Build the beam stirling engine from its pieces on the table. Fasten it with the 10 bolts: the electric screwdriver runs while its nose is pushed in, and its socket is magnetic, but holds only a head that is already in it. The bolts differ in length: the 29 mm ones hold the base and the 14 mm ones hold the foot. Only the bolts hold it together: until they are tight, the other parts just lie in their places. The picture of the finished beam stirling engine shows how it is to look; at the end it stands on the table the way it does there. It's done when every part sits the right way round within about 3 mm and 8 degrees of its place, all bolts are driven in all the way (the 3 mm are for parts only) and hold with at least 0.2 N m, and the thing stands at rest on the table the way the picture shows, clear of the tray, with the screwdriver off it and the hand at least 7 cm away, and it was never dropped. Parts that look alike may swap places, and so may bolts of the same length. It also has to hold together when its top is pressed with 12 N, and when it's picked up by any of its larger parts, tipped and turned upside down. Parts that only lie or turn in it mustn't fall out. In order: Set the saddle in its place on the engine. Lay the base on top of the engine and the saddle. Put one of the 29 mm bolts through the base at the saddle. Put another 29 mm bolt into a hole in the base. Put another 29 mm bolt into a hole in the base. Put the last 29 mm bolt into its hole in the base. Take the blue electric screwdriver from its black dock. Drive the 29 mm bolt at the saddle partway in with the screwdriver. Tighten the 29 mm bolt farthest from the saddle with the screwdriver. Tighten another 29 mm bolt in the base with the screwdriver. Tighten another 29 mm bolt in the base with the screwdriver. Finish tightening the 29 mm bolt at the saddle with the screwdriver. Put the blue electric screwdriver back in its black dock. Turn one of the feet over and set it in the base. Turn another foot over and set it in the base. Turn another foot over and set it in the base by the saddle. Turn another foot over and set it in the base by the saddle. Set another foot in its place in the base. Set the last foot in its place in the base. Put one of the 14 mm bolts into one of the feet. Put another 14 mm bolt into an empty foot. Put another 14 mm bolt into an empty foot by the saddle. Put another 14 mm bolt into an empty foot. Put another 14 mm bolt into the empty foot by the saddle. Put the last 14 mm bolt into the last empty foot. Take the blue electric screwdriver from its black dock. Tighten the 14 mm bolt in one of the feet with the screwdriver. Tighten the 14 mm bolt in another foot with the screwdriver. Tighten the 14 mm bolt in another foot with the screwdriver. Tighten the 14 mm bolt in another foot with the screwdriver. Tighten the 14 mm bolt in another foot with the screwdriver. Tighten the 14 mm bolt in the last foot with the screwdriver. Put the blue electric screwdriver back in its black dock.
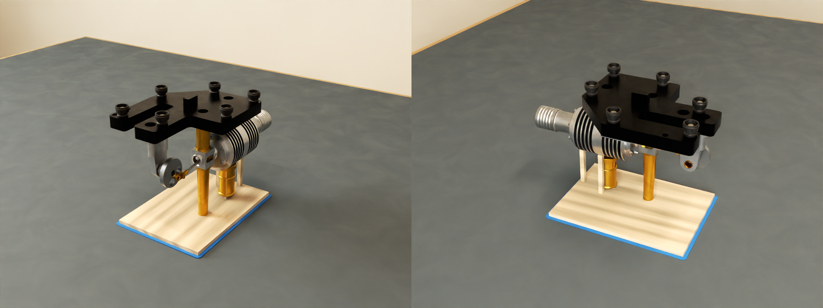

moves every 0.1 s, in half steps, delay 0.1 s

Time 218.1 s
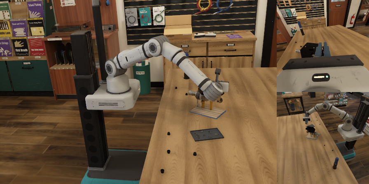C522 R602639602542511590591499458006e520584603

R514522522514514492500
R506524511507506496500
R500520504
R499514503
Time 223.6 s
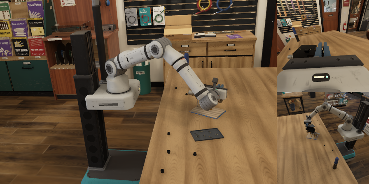C522 R605646606550500586586501450006e523587604

R499502503501500502500
R500500500
hold
hold
hold
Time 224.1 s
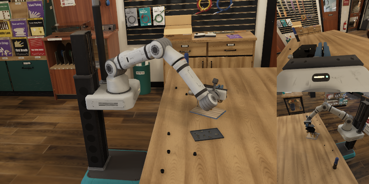C522 R604647607550501586586503450006e523587604

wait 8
R500500500
R500504500
hold
R500504500
R500502500
R498504501
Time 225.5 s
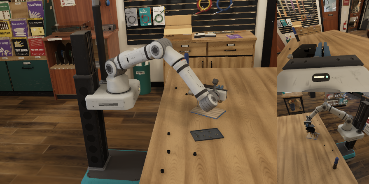C522 R605648607550500586586503450006e523588604

R498504501
R500504500
R500504500
hold
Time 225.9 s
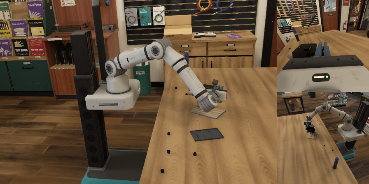C522 R604649607550500586586503450006e523588604

R500502500
R500504500
hold
R500502500
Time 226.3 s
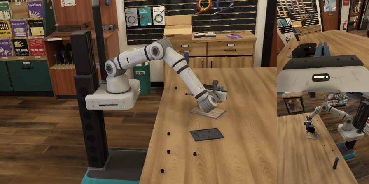C522 R605650607550501586586503450006e523589604

R500504500
hold
R500506500
hold
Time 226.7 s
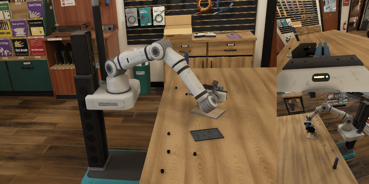C522 R604650607550500586586503450006e524589603

hold
hold
hold
R500508500
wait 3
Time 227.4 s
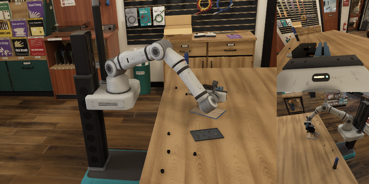C522 R604650607550499586586502450006e524590603

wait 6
R500504500
R500500500
R500498500
R500496500
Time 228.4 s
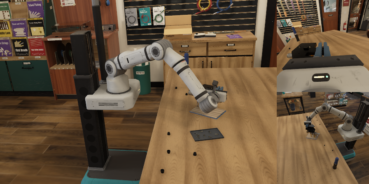C522 R604650607550500586586503450006e523589603

hold
hold
hold
hold
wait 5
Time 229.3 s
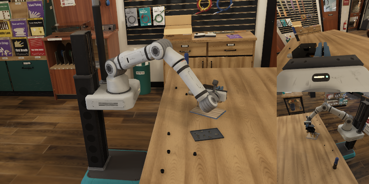C522 R605649607550500586586503450006e523589604

hold
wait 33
R500502500
hold
R500504500
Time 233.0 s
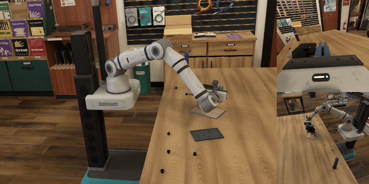C522 R605649607550500586586503450006e523589604

hold
R500504500
hold
hold
R500506500
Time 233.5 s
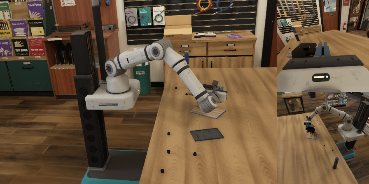C522 R604650607550500586586502450006e524589603

hold
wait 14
R500504500
R500500500
hold
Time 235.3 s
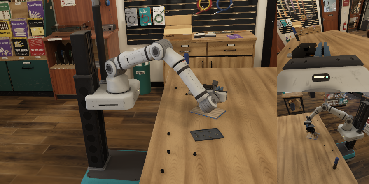C522 R604650607550500586586503450006e524589603

hold
R500498500
hold
hold
R500500500
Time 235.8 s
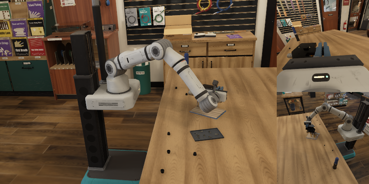C522 R605649607550501586586503450006e523589604

hold
hold
R501500502
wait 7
R500502500
R500504500
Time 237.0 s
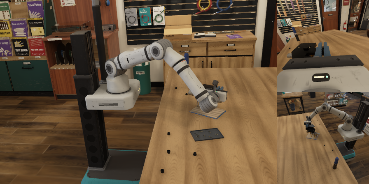C522 R605650607550501586586503450006e523589604

R500504500
R500506500
hold
hold
hold
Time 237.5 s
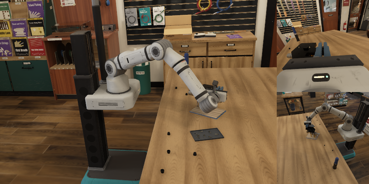C522 R605650607550500586586502450006e524589603

hold
hold
hold
hold
R500508500
hold
hold
R501506502
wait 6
R500504500
R500500500
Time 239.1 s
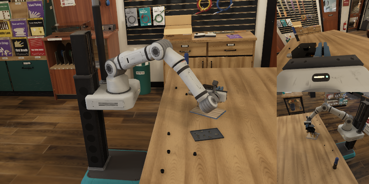C522 R605650607550500586586502450006e524589604

R500498500
hold
hold
hold
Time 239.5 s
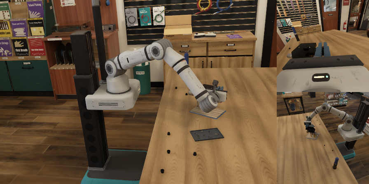C522 R605649607550501586586503450006e523589604

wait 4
R499500498
hold
hold
R499500498
hold
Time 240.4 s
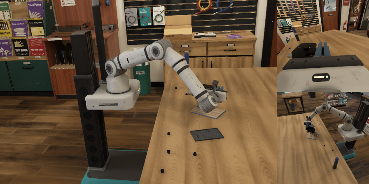C522 R605649607550500586586503450006e523589604

hold
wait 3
R499500498
hold
hold
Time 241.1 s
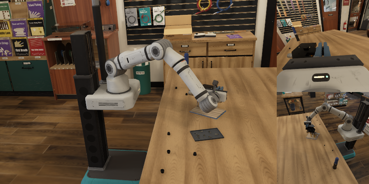C522 R604650607550500586586503450006e523589603

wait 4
R500502500
hold
R500504500
hold
R500506500
hold
hold
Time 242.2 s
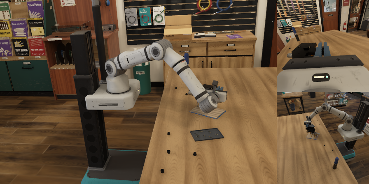C522 R604650606550500586586502450006e523589603

hold
hold
R500508500
hold
R500506500
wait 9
R500502500
R500500500
R500498500
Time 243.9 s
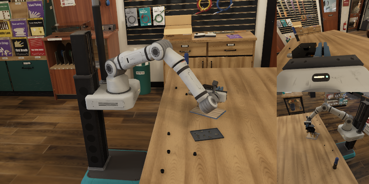C522 R604650606550500586586503450006e523589603

hold
hold
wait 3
R498500501
hold
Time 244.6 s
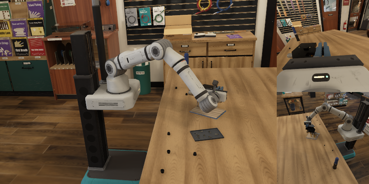C522 R604649606550500586586503450006e523589603

R499500503
hold
hold
R498500501
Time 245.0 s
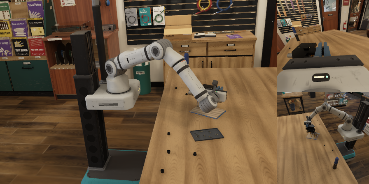C522 R604650607550501586586503450006e523589604

hold
hold
hold
R498502501
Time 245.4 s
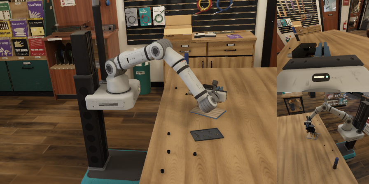C522 R604650607550501586586503450006e523589604

R498504501
hold
R501504502
R501506502
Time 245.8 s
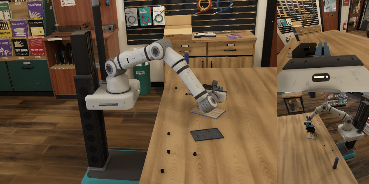C522 R604650607550500586586502450006e523589603

hold
hold
hold
R498500501
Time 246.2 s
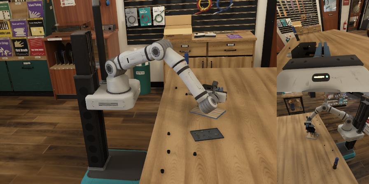C522 R604651607550500586586503450006e523589603

R500502500
R500504500
hold
R498502501
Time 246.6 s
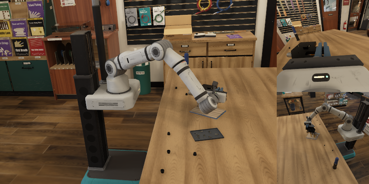C522 R604651607550501586586503450006e524590603

R498504501
hold
hold
hold
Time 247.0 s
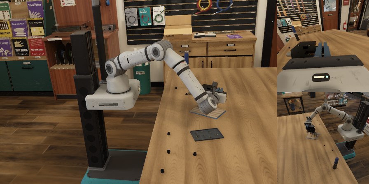C522 R604652607550501586586503450006e524590603

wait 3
R500498500500500500514
R500498500500500500505
hold
R500500500
hold
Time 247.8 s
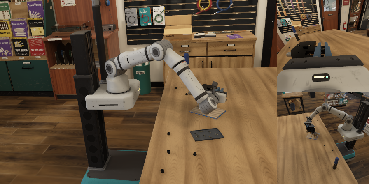C522 R604652607550501586586503450011e524590603

hold
hold
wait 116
R498494501
R498482501
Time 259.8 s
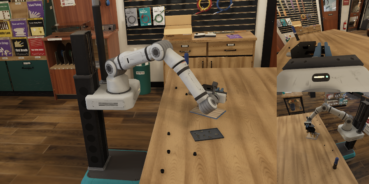C522 R604652607550501586586503450011e524590603

R495472496496498502500
R487472484489492506500
R471482470479484511500
R451498454466474516500
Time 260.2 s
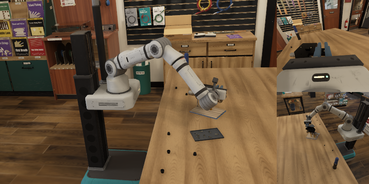C522 R602647605547506588588503453011e522587604

R438510443455468517500
R434520435449464516500
R434524431448464514500
R436526430448464512500
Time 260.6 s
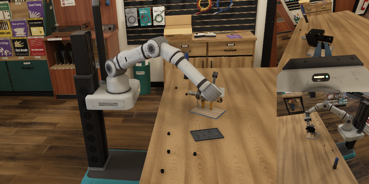C522 R590649593525539589596501473011e518585601

R437532432447464508500
R439538433446462504500
R442546433445462500500
R446552433444462498500
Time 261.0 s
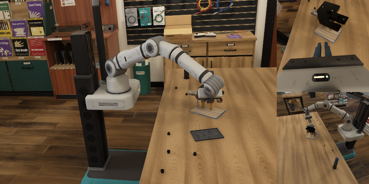C522 R577657579502570572600500498011e517584600

R449560434445462495500
R455562436445462491500
R459564440448462487500
R465564446449464484500
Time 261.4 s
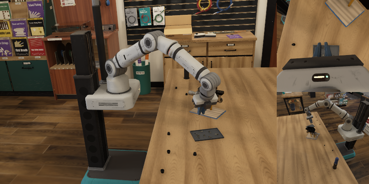C522 R567669566491591539597499524011e515577603

R472566452452466482500
R479562461457468482500
R485554472467474486500
R491544482479484491500
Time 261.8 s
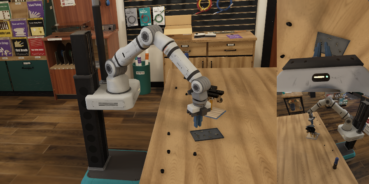C522 R561682556497600508589499546011e512570606

R495534491488492495500
R498526496
R501516502
R501508502
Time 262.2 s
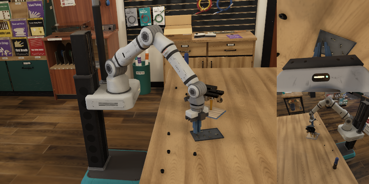C522 R561688555500600500586500551011e512570606

hold
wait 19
R500502500
R500504500
R500506500
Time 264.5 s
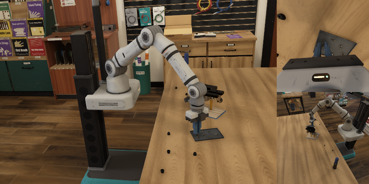C522 R561689555500600500586500550011e512570606

hold
R498504501
R498504501
R500504500
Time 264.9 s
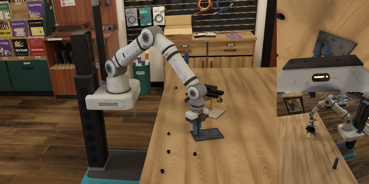C522 R561690555500600500586500550011e512571606

R499504498
R500504500
R500504500
hold
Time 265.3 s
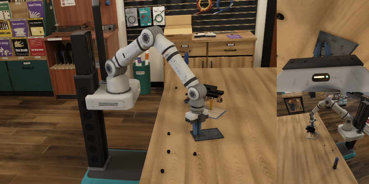C522 R561691555500600500586500550011e513571606

R500504500
hold
R500504500
hold
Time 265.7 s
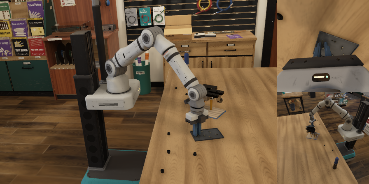C522 R561692555500600500586500550011e513572605

hold
hold
hold
hold
hold
hold
R500502500
R500504500
hold
R500506500
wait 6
R500506500500500500489
hold
hold
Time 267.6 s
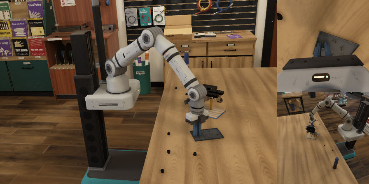C522 R561692555500600500586500550011e513572605

hold
R500506500
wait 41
R500504500
R500496500
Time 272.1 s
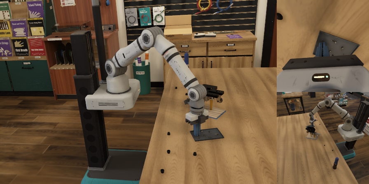C522 R561692555500600500586500550002e513572605

R501486502500498500500
R500478504500488500500
R501480506500476500500
R501490506500462500500
